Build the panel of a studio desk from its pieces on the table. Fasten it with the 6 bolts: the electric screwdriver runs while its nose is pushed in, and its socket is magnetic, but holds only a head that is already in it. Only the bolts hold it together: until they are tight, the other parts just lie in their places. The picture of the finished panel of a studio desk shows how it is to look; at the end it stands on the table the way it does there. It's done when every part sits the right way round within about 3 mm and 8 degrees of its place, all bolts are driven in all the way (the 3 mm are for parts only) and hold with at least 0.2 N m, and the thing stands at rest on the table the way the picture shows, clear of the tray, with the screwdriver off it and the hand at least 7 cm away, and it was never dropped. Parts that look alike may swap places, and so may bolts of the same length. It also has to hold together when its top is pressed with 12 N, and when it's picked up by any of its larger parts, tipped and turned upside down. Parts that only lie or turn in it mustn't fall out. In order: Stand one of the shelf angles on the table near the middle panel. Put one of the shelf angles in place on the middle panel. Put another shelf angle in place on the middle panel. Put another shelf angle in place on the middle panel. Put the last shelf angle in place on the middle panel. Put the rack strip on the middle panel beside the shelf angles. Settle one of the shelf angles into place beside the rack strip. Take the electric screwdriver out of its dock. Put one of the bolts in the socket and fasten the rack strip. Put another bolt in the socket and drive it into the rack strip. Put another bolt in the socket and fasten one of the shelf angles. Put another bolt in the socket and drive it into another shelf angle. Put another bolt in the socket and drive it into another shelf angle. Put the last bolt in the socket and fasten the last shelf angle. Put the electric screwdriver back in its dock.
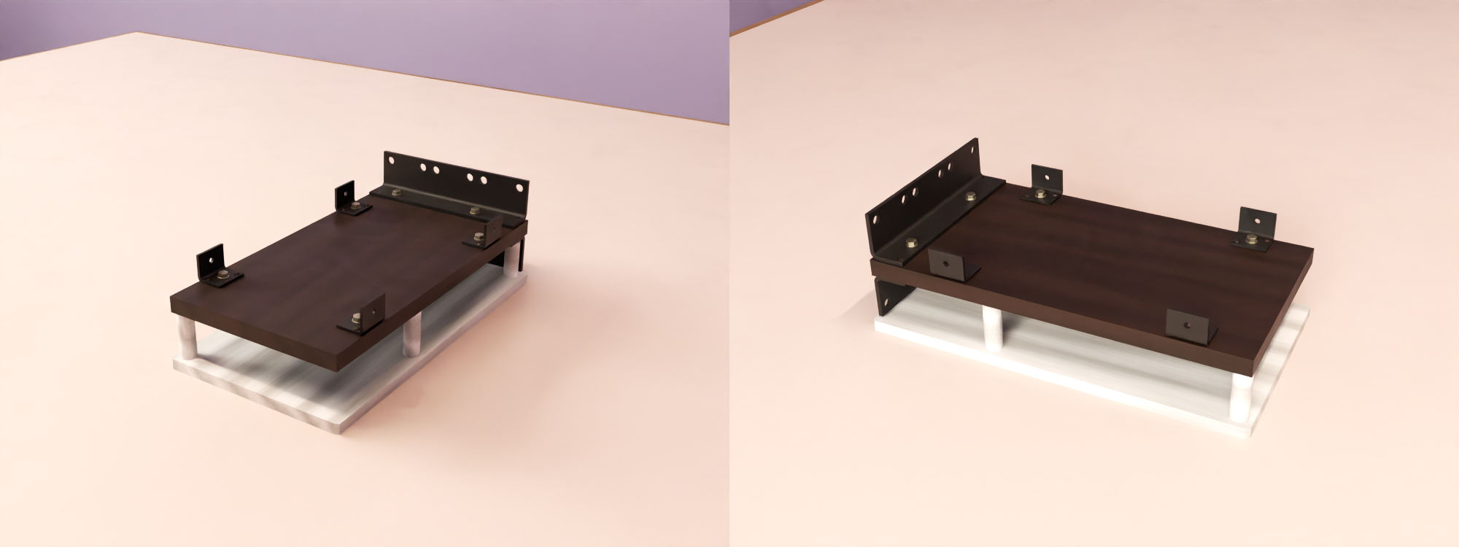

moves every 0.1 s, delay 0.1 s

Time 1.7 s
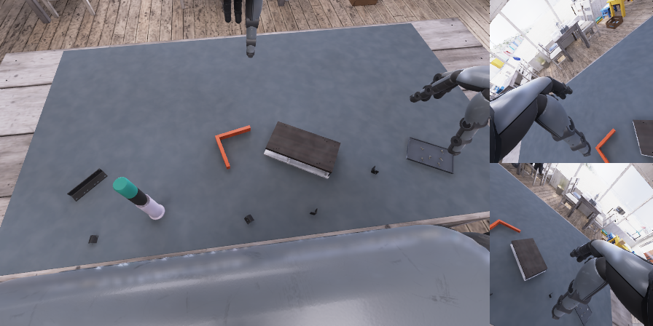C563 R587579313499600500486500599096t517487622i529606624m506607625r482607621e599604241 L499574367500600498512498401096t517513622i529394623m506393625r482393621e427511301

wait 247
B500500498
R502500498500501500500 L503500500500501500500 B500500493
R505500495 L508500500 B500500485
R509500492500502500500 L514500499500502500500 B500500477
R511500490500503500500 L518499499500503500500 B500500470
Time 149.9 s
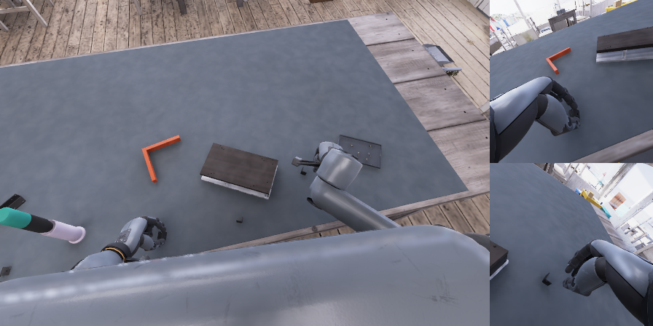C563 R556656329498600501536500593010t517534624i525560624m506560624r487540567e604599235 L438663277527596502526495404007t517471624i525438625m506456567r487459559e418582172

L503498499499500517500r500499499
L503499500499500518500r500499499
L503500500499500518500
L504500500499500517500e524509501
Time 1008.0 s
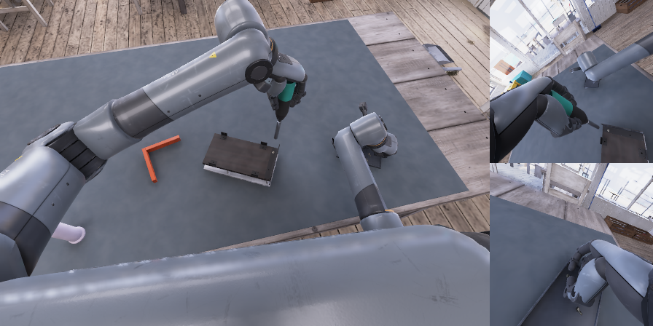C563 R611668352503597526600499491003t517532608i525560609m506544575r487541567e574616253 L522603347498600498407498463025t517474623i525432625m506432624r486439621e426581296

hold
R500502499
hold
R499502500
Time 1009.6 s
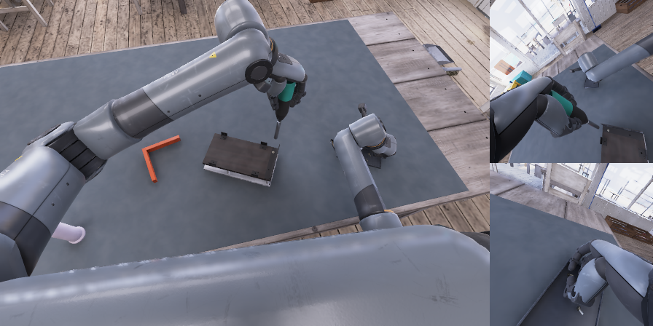C563 R611669352503597526600499491003t517533607i525560609m506544575r487541567e574616253 L522603347498600498407498463025t517474623i525432625m506432624r486439621e426581296

Rt500504500i500495500
Rt500504500i500495500
Rt500503500i500495500
Rt500503500
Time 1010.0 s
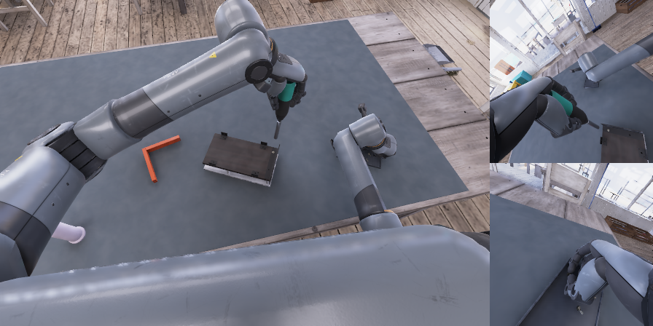C563 R611669352503597526600499491000t518537607i525554609m506544575r487541567e574616253 L522603347498600498407498463025t517474623i525432625m506432624r486439621e426581296

Rt500503500
Rt500504500
Rt500500499i500498499r500500499
Rt500500499i500497498m500500497r500500498
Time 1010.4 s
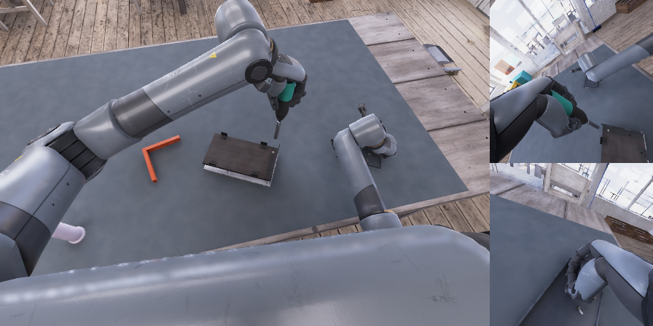C563 R611669352503597526600499491000t518540608i524552610m506544575r487541567e574616253 L522603347498600498407498463025t517474623i525432625m506432624r486439621e426581296

Rr500500497
Rt500502499i500497498m500500497r500500497e485503502
Rt501504499i500496498m500500497r500500497
Rm500500497r500500497
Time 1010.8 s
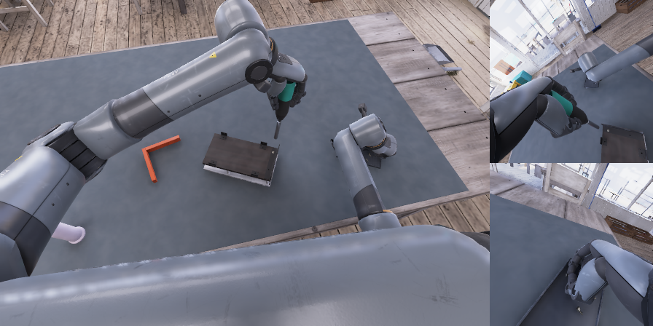C563 R610669352503597526600500490000t517539607i524551609m506544572r487541564e570617254 L522603347498600498407498463025t517474623i525432625m506432624r486439621e426581296

Rm500500497r500500497 Lt506461483
Rm500500497r500500497
Rm500500497r500501498
hold
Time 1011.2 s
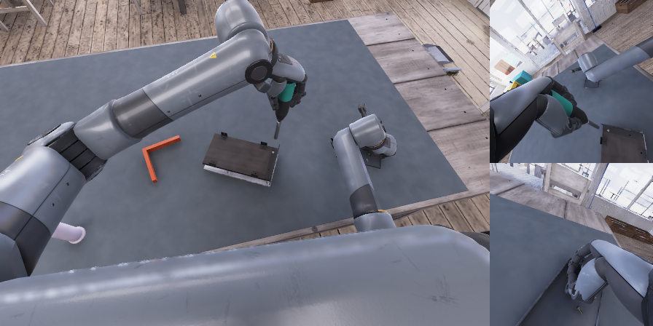C563 R611669352503597526600499491000t517539607i524551609m506544568r487541560e570617254 L522603347498600498407498463025t517474623i525432625m506432624r486439621e426582296

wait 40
Lm500516493
hold
hold
hold
hold
hold
hold
hold
hold
hold
hold
hold
hold
hold
hold
hold
hold
hold
hold
R500498500t502504498
R501491500
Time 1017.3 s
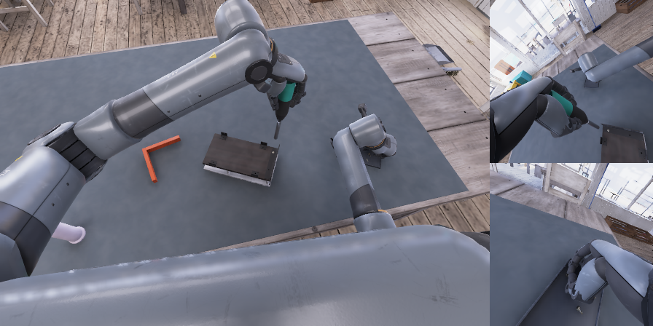C563 R611669352503597526600499491000t517539607i524551609m506544567r487542559e570617254 L522603347498600498407498463025t517474623i525432625m506432624r486439621e426582296

R499483499501499501500
R492479495504495504500
R484480490507491507500e503501471
R475482483511486511500e511498454
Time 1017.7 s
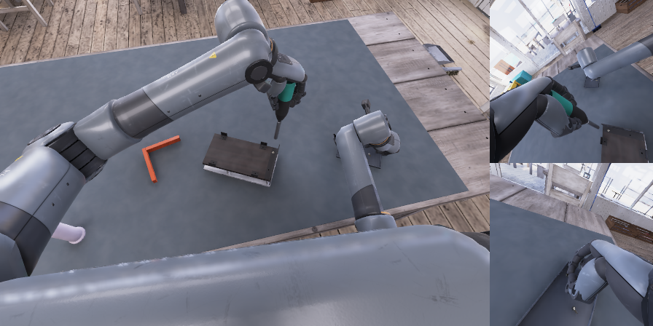C563 R608662351498595530600504496000t517539607i524551609m506544567r487542559e571617247 L522603347498600498407498463025t517474623i525432625m506432624r486439621e426581295

R467484478514482514500
R464485477515481516500e502491444
R464485479514481516500
R464487479513480517500
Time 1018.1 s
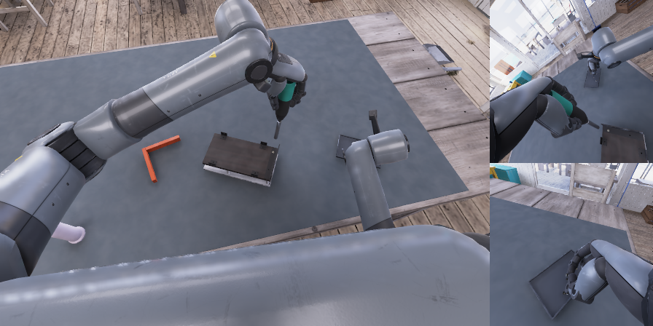C563 R593654343470585544595522524000t517539607i524550609m506544567r487542559e572613224 L522603347498600498407498463025t517474623i525432625m506432624r486439621e426581296

R464490479512480519500
R465491479511480520500e520478465 Lt505461483
R465493480509480521500 L502498496500498500500
R465495481508480521500 L507497485500492500500
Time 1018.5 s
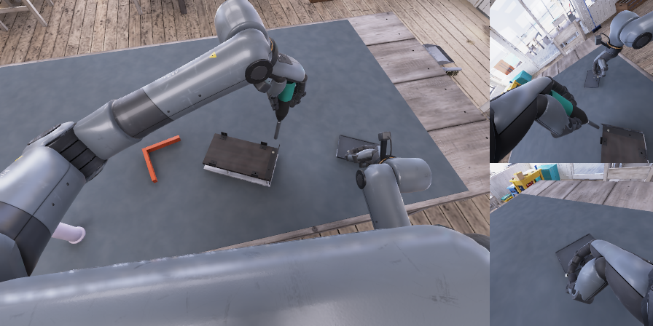C563 R577649333436564543575538554000t518539607i524550609m506544567r487542559e579605209 L522603347498600498407498462025t517474623i525432625m506432624r486439621e426582296

R464497481506481521500 L511496474500486500500
R463499481504480522500 L514494465500481500500
R462501481503480523500 L515494460500479500500
R463504481501481522500 L516494459500479500500
